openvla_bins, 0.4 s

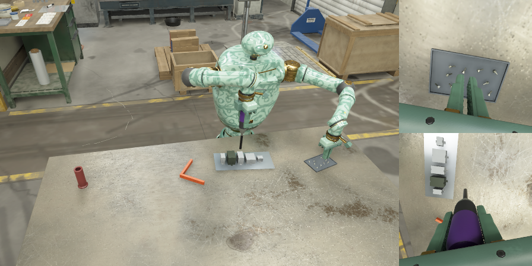R 192 -47 1330, -1 81 59, 40 55 -74, 37. L 663 122 1585, -1 81 59, -91 23 -33, 7. Base. Camera 1090, 1 -80 -59

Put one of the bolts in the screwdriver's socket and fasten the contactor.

128 128 128 128 128 128 47 130 139 128 128 173 162 20 128 128 128
